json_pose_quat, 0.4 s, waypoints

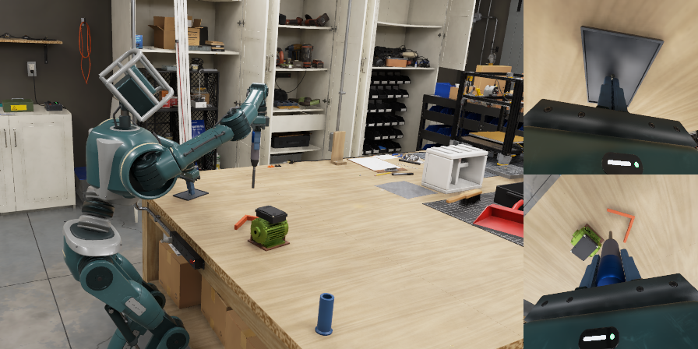R 520 -45 350, 0 0 -100, 34 94 0, 35. L 451 435 17, 22 9 -97, -37 93 0, 2. Base. Camera -415 -1737 795, 48 83 -28, 87 -48 6
{"right": {"position": [0.520, -0.045, 0.350], "rotation": [0.000, -0.171, -0.985, 0.001], "gripper": 0.035}, "left": {"position": [0.451, 0.435, 0.017], "rotation": [0.120, -0.185, 0.975, 0.024], "gripper": 0.002}, "base": [0.000, 0.000, 0.000]}

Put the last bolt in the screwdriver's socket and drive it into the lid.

{"right": {"position": [0.520, -0.045, 0.351], "gripper": 0.000}, "left": {"position": [0.451, 0.428, 0.054], "rotation": [0.109, -0.194, 0.975, 0.025], "gripper": 0.000}}
